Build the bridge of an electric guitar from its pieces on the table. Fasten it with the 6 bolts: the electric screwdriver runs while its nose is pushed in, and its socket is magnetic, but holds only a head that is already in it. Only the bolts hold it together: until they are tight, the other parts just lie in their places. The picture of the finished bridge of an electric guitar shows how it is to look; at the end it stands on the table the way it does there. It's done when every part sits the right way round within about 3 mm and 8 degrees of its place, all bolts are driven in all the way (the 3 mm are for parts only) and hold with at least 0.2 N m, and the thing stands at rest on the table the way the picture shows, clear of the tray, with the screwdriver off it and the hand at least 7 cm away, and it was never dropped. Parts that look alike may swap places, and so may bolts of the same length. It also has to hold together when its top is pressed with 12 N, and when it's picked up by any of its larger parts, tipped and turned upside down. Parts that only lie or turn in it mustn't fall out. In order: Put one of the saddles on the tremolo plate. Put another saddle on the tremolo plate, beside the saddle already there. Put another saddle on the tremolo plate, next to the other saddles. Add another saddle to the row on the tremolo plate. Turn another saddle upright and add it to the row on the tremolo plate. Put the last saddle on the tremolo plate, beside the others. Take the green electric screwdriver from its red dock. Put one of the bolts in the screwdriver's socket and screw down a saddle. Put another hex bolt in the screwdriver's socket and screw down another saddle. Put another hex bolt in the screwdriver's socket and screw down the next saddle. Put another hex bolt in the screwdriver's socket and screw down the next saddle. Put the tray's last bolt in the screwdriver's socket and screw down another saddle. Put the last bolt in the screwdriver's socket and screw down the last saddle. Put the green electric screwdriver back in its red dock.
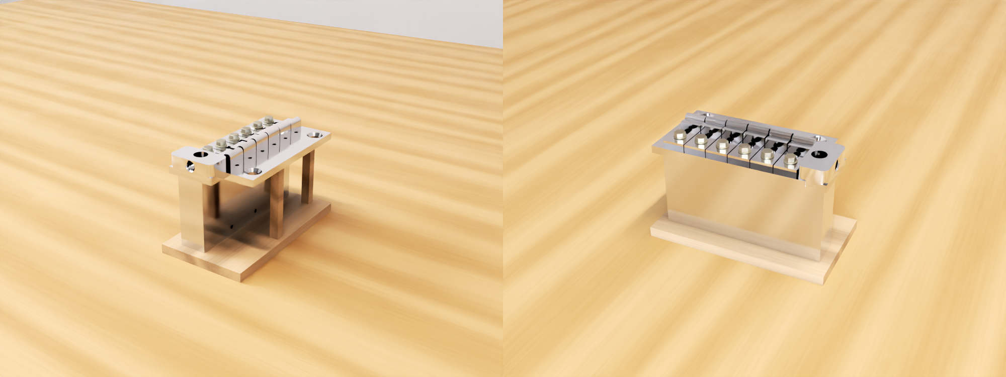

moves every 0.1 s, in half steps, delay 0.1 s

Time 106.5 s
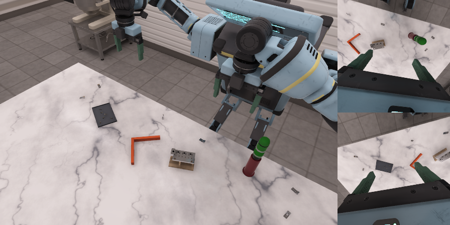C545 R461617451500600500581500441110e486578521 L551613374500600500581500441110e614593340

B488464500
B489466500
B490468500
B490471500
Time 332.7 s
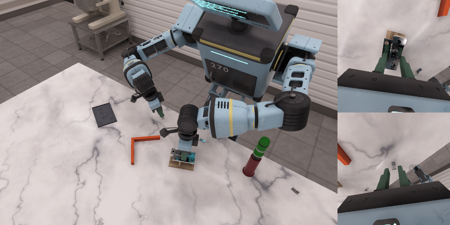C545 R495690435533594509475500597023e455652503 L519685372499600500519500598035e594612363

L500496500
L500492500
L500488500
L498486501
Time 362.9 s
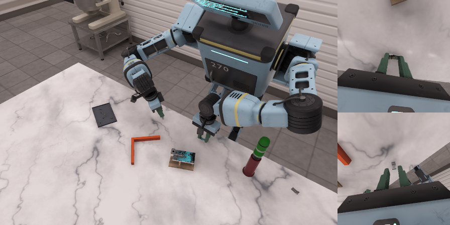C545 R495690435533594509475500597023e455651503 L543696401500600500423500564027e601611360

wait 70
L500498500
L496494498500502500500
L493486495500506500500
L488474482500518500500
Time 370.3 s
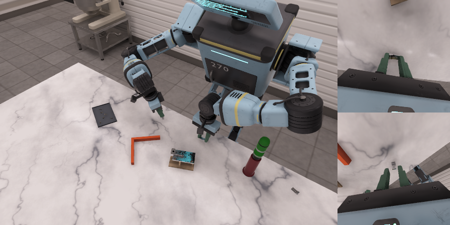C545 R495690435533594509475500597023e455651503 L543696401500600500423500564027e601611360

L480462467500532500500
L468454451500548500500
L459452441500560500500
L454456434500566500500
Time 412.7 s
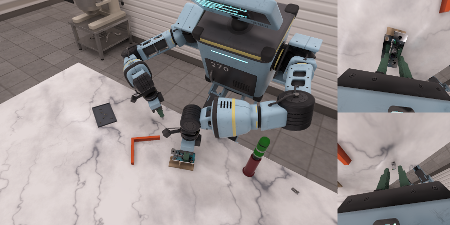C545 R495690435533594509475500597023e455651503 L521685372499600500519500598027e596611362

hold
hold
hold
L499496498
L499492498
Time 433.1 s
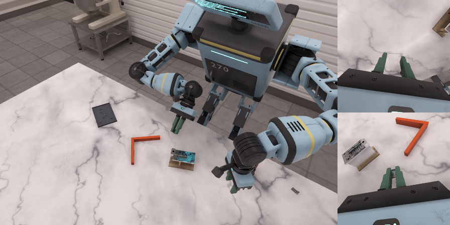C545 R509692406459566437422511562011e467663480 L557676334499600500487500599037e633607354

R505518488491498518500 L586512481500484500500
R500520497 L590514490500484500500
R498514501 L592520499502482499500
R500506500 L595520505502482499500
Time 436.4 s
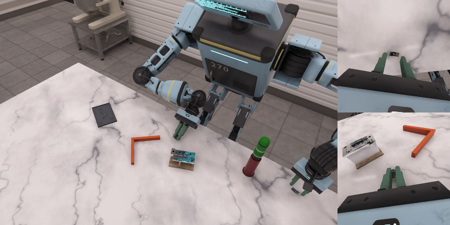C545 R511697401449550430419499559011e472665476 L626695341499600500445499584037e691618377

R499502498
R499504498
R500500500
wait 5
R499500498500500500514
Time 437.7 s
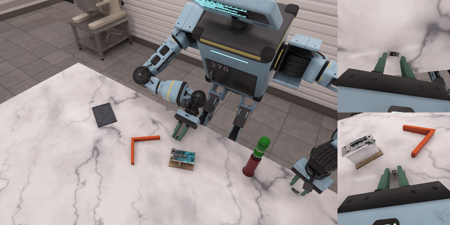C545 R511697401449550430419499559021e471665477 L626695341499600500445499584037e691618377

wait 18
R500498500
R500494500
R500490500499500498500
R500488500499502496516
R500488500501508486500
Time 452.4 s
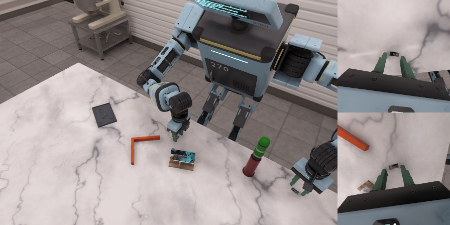C545 R514696403500600500559500581037e478665467 L626695341499600500445499584037e691618377

R500512500e488490502
R500510500e488488502
R500508500
Re490488500
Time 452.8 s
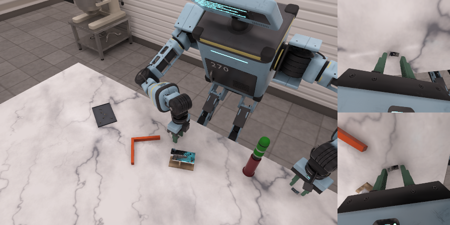C545 R514698403500600500558500581037e476663467 L626696341499600500445499584037e691618377

hold
R500502500e489486499
hold
R500502500e489484499
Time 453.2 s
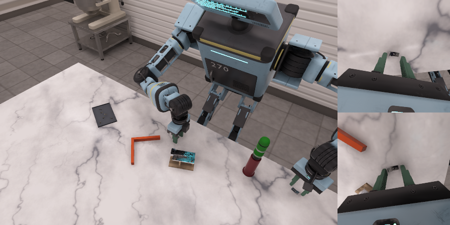C545 R514699403500600500558500581037e474660467 L626696341499600500445499584037e691618377

R500504500
R500504500e494490499
R500500500e501502502
hold
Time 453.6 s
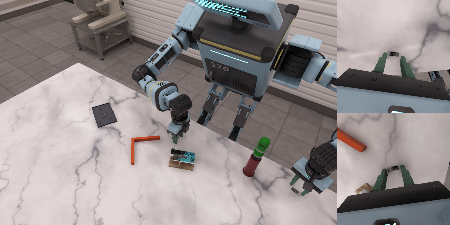C545 R514699403500600500559500581037e472658466 L626695341499600500445499584037e691618377

hold
hold
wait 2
R500500500500500500463
hold
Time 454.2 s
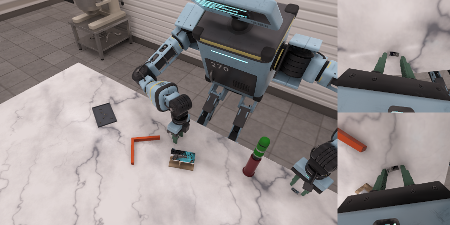C545 R514699403500600500559500581037e473658466 L626696341499600500445499584037e691618377

hold
hold
R500498500
R500494500e495492497
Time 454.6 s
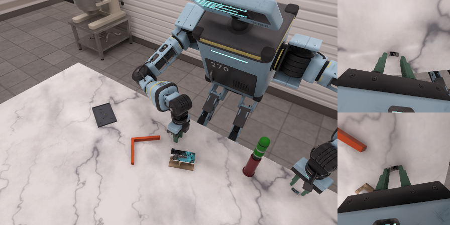C545 R514699403500600500559500581027e473658466 L626695341499600500445499584037e691618377

R503490500e491484495
R501488502
R500488500e490480498
R500490500
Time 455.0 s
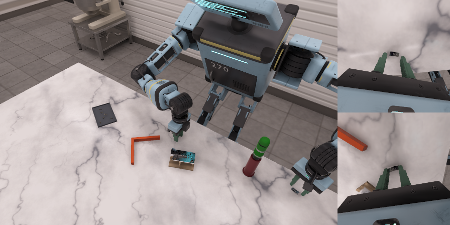C545 R514697403500600500559500581027e472656466 L626695341499600500445499584037e691619377

Re490482498
R500498500
hold
hold
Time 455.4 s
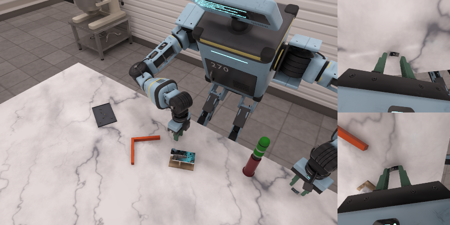C545 R514696403500600500559500581027e470653465 L626696341499600500445499584037e691619377

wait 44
R500498500
R500492497
R504480489500496500500
R508464472500488500500e501458470
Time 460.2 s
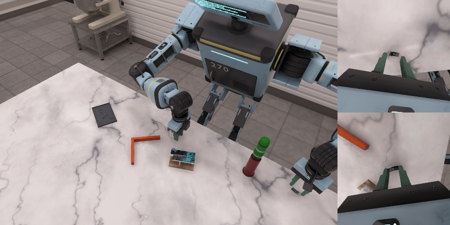C545 R514695403500600500559500581027e470652465 L626695341499600500445499584037e691619377

R516452453500482500500
R522444433500476500500
R530446421500470500500
R535454417500468500500
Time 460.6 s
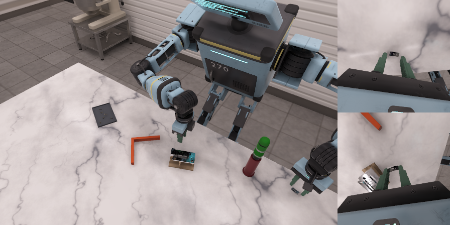C545 R518684391500600501545500589027e474643455 L626695341499600500445499584037e691618377

R536468421500468500500
R527484432497472500500
R518498446497478500500
R509510464498486501500
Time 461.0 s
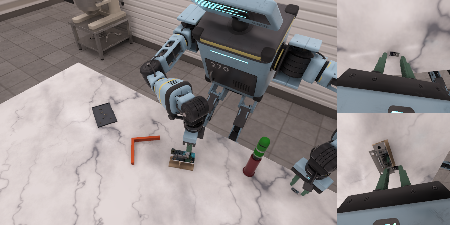C545 R525678375500600501524499597027e486636442 L626696341499600500445499584037e691618377

R502512480498492501500
R499510493
R499506498
hold
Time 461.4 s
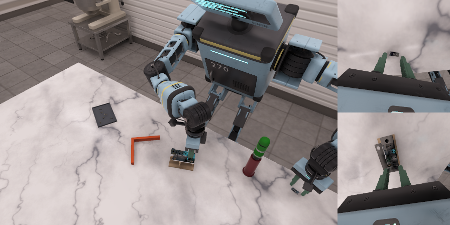C545 R526680371500600500519500598027e490635439 L626695341499600500445499584037e691618377

R500502500
hold
hold
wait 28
R500504500e497494500
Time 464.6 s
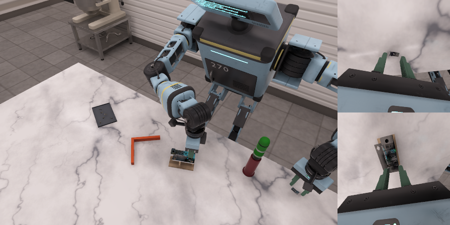C545 R526681371500600500519500598027e490635439 L626695341499600500445499584037e691618377

R497508500
R497508500
R500508500
R502508499
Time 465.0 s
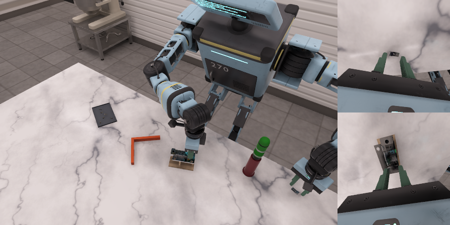C545 R525682371500600500519500598027e490635439 L626696341499600500445499584037e691619377

R502510499
R499510498
R499508498
hold
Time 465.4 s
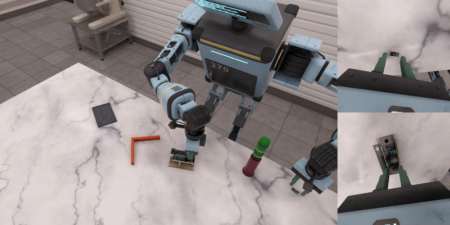C545 R526684371500600500519500598027e490636440 L626695341499600500445499584037e691619377

R498502501
R497504503
R497504500
R499504498
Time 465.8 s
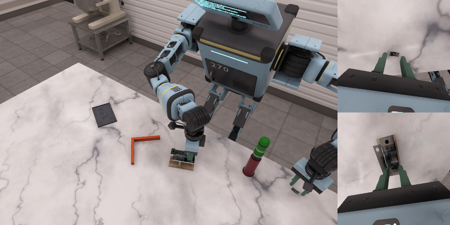C545 R525685371500600500519500598027e490636440 L626695341499600500445499584037e691619377

R502504499
R503506500
R500500500
hold
R500500500
hold
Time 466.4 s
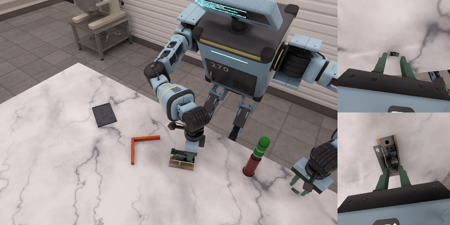C545 R525685371500600500519500598027e490636440 L626696341499600500445499584037e691619377

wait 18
R501500502
hold
hold
hold
hold
hold
hold
hold
hold
hold
hold
hold
hold
hold
R500500500500500500515
R500500500500500500508
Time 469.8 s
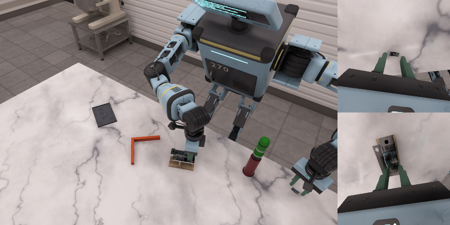C545 R525685371500600500519500598027e490636440 L626695341499600500445499584037e691619377

hold
hold
hold
R500496500
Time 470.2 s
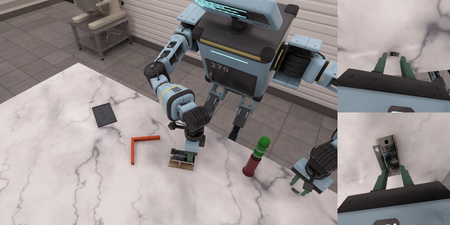C545 R525685371500600500519500598035e490636440 L626695341499600500445499584037e691619377

R501492502
R501488502
R501488502
R498490501
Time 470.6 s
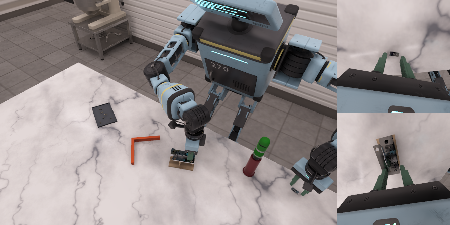C545 R525683371500600500519500598035e490636440 L626695341499600500445499584037e691619377

R497494500
hold
R500498500
hold
hold
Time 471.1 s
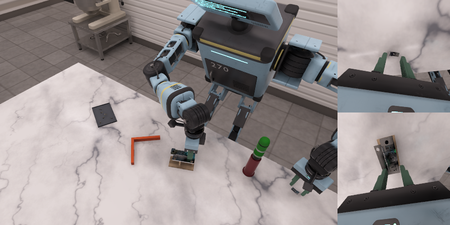C545 R525682372500600500519500598035e490635440 L626696341499600500445499584037e691619377

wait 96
L500502500
L500506500
L500510500
L500510500
L500508500
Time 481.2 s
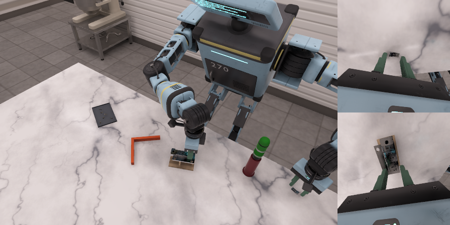C545 R525682372500600500519500598035e490635440 L626697341499600500445499584037e691619377

L501508502
L501508502
L501506502
L500504500
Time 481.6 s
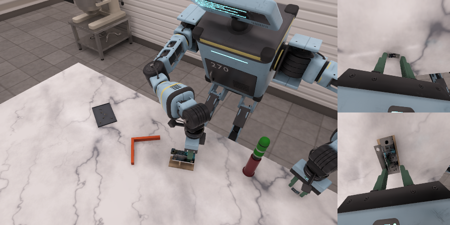C545 R525682372500600500519500598035e490635440 L626698341499600500445499584037e691619376

L501504502
hold
L500500500
hold
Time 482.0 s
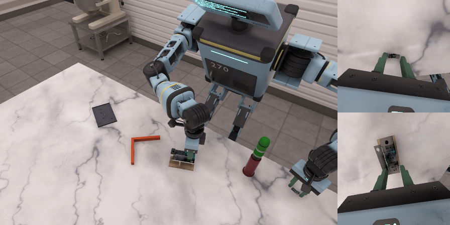C545 R525682372500600500519500598035e490635440 L627699341499600500445499584037e691619376

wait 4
L500500500500500500463
L498500501
hold
hold
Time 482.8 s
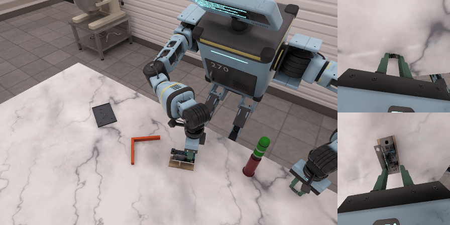C545 R525682372500600500519500598035e490635440 L626699341499600500445499584027e691619376

hold
L500498500
L500494500
L502488499
L502486499
L500488500
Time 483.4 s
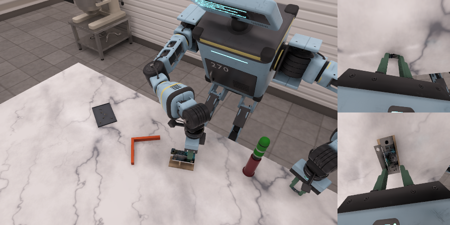C545 R525682371500600500519500598035e490635440 L626698341499600500445499584027e691619377

L498492501
L500494500
hold
hold
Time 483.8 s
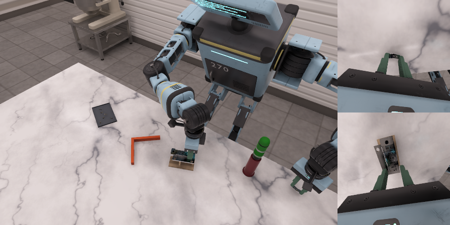C545 R525682372500600500519500598035e490635440 L626696341499600500445499584027e691619377

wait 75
R500496500 L496496498
R500492500500500500474 L491488495500502500500
R491488505 L472478484500506500500
R480488514500498500500 L450470477500508500500
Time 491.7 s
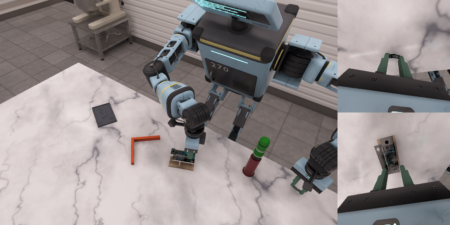C545 R525681371500600500519500598032e490635440 L626695341499600500445499584027e691619376

R458494527500496500500 L428464469500512500500
R438502541500494500500 L413464463500516500500
R420508553500494500500 L404466465500518500500
R412512560500494500500 L402470469499520498500e414478452
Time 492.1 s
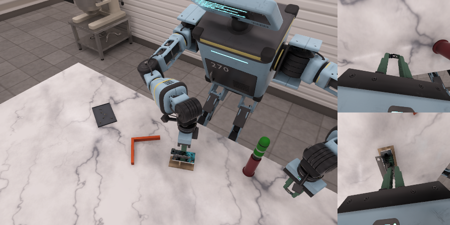C545 R517680377500600500517500599008e482635445 L611687334499600501453499588027e679616367

R412512562502494499500 L404472475498520501500
R414508563502494499500 L407474481498518501500
R414508563500492500500e442496574 L409478490500518500500
R412510562501492502500 L407480497500518500500
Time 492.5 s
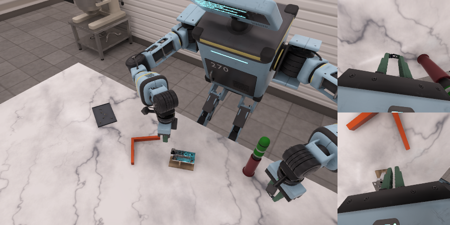C545 R500682389500600500513500599008e467638460 L593682329499600500465499594027e661612358

R410510561501494502500 L409482505498518501500
R415510560502494499500 L412484516498520501500e423488488
R416510559502492499500 L418486526500520500500
R413512558500494500500 L420488535500518500500
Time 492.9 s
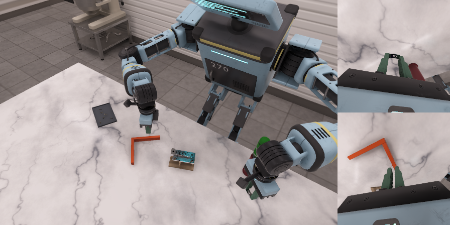C545 R479684404500600500507500600008e457637477 L571677330500600500480500598027e643610354

R412512560500494500500 L426496545500518500500
R409504559500494500500 L428498554498518501500
R410508561500492500500 L430500563500518500500e441494504
R412512560501492502500 L429500568501518502500
